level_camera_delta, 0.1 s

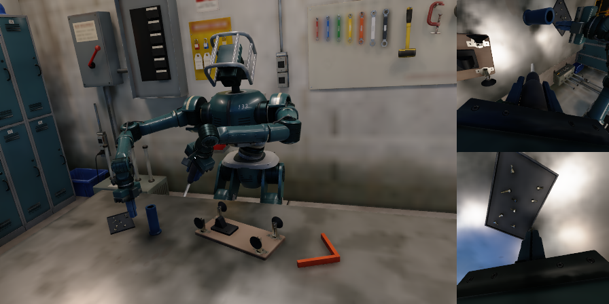R -452 636 1200, 6 99 -9, 45 5 89, 2. L -175 458 1139, -39 80 46, -55 -60 58, 36. Base. Camera 677, -3 32 95, 100 10 0

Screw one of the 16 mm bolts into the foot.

R524499504488460499498 L500499500500500500464 B500500500
